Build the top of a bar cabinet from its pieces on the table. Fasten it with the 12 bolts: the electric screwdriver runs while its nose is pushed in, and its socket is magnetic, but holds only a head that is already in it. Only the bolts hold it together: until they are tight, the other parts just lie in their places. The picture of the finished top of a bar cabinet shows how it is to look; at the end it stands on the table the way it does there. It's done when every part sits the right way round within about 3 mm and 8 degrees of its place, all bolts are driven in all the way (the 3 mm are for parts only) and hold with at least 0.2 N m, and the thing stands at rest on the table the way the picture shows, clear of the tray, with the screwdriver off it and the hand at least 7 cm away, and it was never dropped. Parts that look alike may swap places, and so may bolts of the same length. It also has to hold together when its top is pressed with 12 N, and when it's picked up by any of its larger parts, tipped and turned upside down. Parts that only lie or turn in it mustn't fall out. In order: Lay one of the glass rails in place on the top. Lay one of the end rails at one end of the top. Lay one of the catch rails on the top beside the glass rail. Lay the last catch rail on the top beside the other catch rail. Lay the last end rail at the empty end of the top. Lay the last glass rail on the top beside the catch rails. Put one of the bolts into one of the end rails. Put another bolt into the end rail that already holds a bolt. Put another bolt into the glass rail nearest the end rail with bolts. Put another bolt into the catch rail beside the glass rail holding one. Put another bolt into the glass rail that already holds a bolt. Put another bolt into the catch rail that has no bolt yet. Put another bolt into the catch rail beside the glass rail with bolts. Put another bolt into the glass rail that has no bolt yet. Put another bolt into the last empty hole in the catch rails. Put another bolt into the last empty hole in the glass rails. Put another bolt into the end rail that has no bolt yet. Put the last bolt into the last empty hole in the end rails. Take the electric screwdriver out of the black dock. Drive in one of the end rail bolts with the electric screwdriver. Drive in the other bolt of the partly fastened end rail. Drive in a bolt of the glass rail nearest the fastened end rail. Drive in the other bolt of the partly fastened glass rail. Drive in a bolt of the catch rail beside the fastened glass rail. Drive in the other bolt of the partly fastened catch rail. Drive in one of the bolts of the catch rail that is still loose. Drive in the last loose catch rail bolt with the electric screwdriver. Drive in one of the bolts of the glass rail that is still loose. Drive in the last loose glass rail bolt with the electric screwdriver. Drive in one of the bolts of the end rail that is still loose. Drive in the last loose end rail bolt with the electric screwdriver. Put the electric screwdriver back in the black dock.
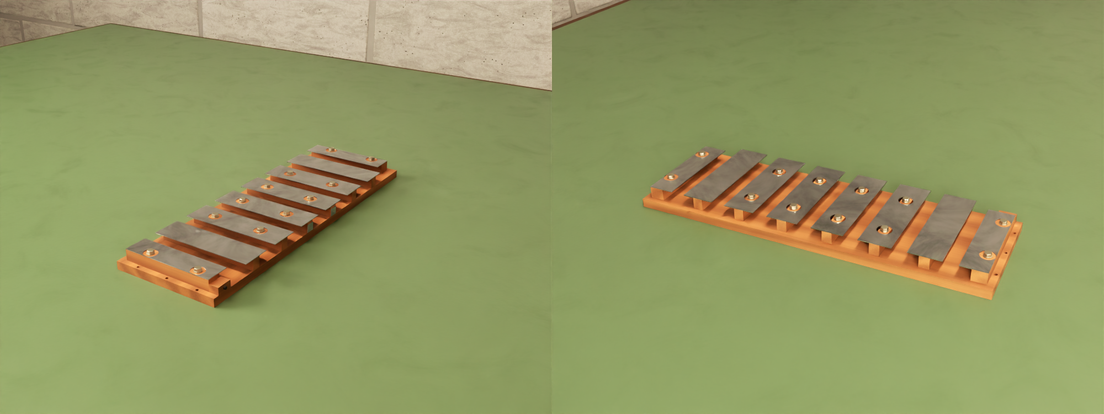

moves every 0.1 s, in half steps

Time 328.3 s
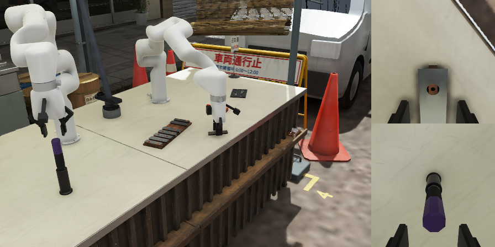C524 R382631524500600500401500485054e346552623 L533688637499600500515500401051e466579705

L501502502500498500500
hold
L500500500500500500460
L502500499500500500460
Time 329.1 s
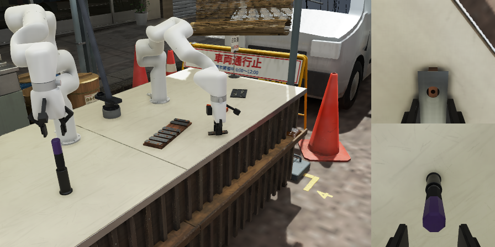C524 R382631524500600500401500485054e346552623 L533688637499600500515500401027e467579705

L500500500
hold
hold
hold
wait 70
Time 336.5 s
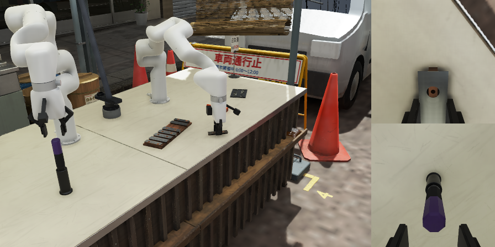C524 R382631524500600500401500485054e346552623 L533688637499600500515500401026e467579705

L500484500
L501464502
L498450501500508500500
L489454505501520502500
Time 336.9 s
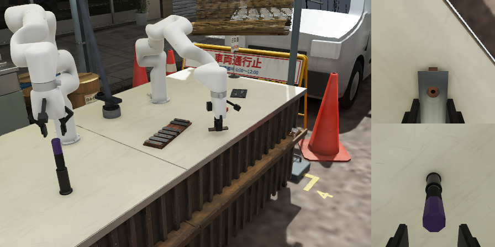C524 R382631524500600500401500485054e346552623 L533681638499600500513500401026e466576707

L477470506501540502500
L472486509500556500500
L465500512501568502500
L462500512499574503500
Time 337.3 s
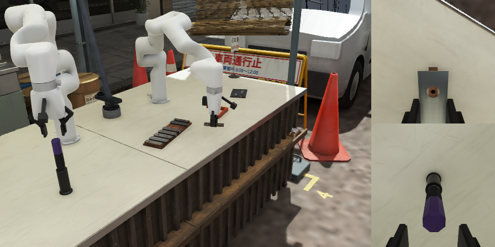C524 R382631524500600500401500485054e346552623 L527678640499600500475500403026e465571712

L457500512499578503500
L460502516499578503500e493480522
L460500513498580501500
L462498512498578501500
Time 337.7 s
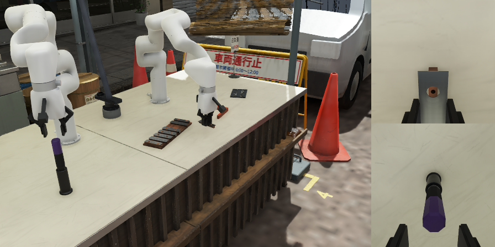C524 R382631524500600500401500485054e346552623 L518678642498600501425499434026e464567717

L460500513499578503500
L461500514499578503500
L460500513497580502500
L460500513497580502500
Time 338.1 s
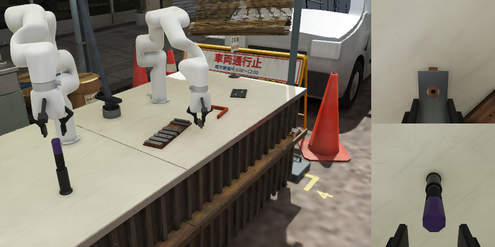C524 R382631524500600500401500485054e346552623 L510678645497600501401497488026e464563722

L460500513498578501500
L459500514498582501500
L460498513497582499500
L463498513497580499500
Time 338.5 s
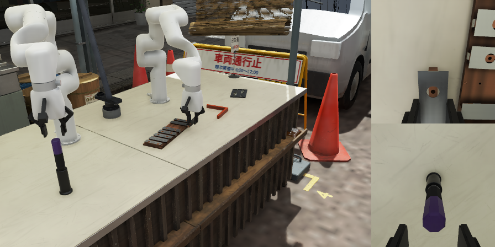C524 R382631524500600500401500485054e346552623 L501677648497600501412497547026e463560727

L462500512498582501500
L460502513498584501500
L460500513497582499500
L459498511497582499500
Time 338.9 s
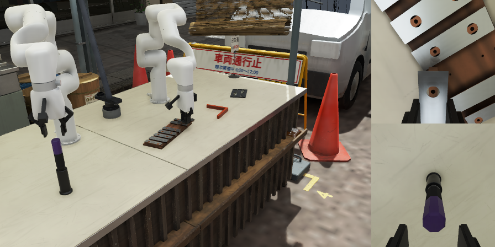C524 R382631524500600500401500485054e346552623 L493677651498600501455498589026e462558732

L461500514497582499500
L463500513497582499500
L465500512499580498500
L465502512499576498500
